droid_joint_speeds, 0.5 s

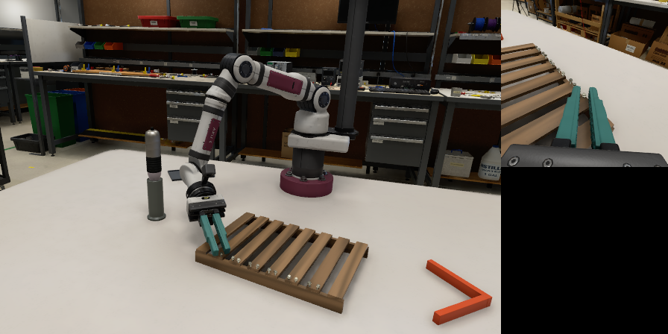R joints 35 67 92 77 77 0, 520 -97 45, 74 58 -34, 62 -79 0, 12. Camera 1126 136 428, -91 -27 -31, -29 96 3

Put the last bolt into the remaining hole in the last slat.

[0.20, -0.36, 0.41, 0.07, -0.27, -0.17, 0.85]
